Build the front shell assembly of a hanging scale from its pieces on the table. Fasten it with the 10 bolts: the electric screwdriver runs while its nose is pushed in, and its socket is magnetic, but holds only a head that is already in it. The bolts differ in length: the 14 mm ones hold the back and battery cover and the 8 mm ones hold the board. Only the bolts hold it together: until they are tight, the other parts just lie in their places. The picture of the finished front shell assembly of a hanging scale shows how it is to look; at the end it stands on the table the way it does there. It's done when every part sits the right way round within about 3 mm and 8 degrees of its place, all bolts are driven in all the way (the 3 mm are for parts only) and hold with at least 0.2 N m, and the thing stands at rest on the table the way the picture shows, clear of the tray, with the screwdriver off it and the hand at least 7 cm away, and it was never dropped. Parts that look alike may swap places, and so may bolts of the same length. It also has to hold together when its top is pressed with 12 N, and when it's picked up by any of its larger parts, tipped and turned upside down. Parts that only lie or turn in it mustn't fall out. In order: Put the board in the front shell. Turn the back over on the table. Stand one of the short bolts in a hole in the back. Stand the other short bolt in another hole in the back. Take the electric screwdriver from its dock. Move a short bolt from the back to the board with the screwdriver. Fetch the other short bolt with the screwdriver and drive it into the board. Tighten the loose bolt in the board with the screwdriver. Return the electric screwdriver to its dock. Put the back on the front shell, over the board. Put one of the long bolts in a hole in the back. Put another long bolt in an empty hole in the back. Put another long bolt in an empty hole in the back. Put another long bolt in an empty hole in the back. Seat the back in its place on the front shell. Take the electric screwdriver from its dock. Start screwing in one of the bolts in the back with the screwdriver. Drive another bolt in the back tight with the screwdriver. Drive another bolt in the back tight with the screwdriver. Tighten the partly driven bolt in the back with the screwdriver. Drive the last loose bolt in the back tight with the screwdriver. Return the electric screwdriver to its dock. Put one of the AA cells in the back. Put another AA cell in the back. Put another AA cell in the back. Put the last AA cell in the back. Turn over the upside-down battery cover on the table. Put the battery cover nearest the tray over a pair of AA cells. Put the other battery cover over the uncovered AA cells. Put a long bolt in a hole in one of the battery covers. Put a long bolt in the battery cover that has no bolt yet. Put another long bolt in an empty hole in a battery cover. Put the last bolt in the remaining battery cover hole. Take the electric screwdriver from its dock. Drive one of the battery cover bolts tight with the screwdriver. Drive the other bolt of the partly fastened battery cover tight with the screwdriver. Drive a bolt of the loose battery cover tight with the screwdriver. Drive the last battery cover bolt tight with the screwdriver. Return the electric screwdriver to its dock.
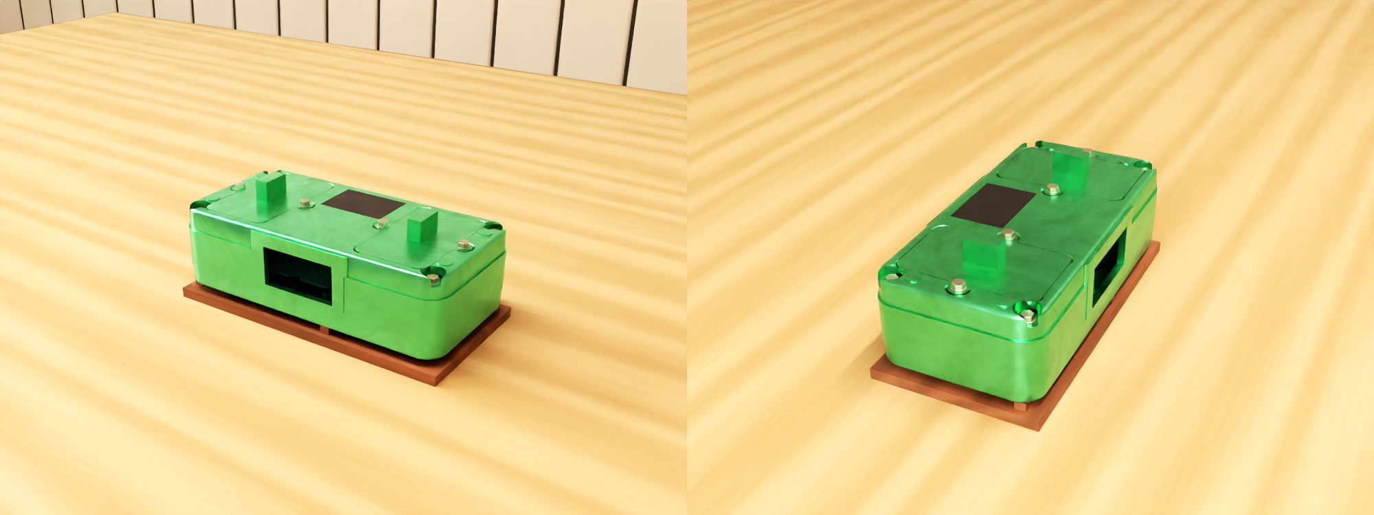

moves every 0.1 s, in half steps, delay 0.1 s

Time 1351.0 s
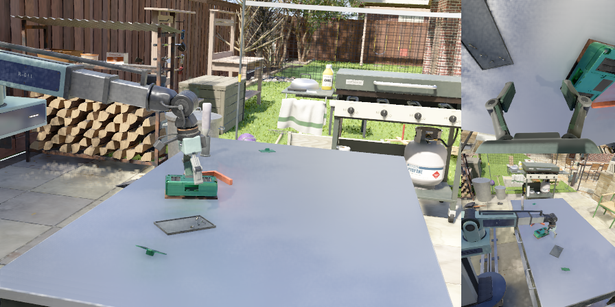C513 R477617649516598507461500592084e445557648

R469512368507472486500
R470512369507472486500
R470512366508474488500
R471512367508474488500
R470512369508474488500
